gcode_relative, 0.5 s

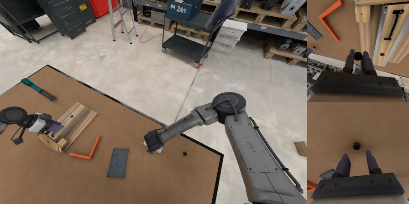R 304 -1 55, 0 1 -100, -45 -89 -1, 44. L 391 532 146, 1 -37 -93, 68 68 -27, 21. Base. Head 0 60. Camera 227 0 709, 50 0 -87, 0 -100 0

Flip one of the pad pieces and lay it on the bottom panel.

T2 G91 G1 X9.0 Y98.7 Z-32.2 A13.0 B1.2 C8.7 S14.7
